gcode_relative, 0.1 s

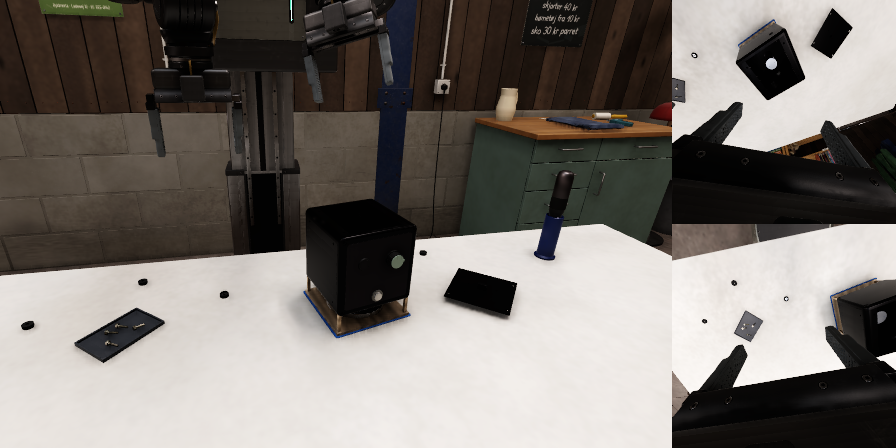R 375 -93 305, 0 0 -100, -13 99 0, 110. L 386 157 404, 32 15 -93, 40 88 27, 110. Base. Camera 1038 18 447, -90 16 -40, 17 99 2

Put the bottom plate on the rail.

T1 G91 G1 X-0.4 Y-3.4 Z-0.4 A0.0 B0.1 C-0.4 S110.0
T2 G91 G1 X-1.8 Y1.4 Z-0.6 A0.0 B0.1 C1.2 S110.0
M100 (base) 0.0 0.0 2.3
